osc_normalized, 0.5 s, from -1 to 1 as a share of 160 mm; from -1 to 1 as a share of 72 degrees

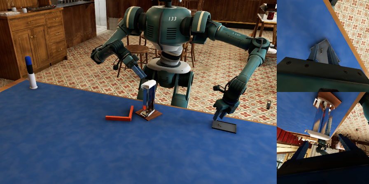R 394 6 210, 5 76 -65, -90 -24 -36, 100. L 355 411 45, -21 -26 -94, -75 66 -1, 31. Base. Camera 1423 457 670, -81 -37 -44, -42 91 1

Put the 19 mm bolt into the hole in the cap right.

[-0.090, -0.165, -0.138, 0.227, 0.169, -0.307, -0.81, -0.002, 0.000, -0.052, 0.009, -0.008, 0.002, 0.44, 0.000, 0.000, 0.000]
